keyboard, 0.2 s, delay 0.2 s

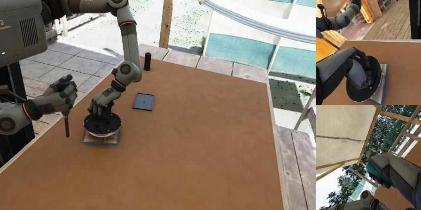R -218 395 703, 44 -32 84, 84 -17 -51, 0, tips 69 94 78, 24 36 85, 6 25 70, -12 22 63. L -174 645 866, -8 100 -2, 75 7 66, 3, tips 17 -33 108, 25 -60 109, 6 -44 75, -13 -41 66. Base. Camera 1478, 6 55 83, 99 -10 0

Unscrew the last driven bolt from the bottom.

L> a1 e8
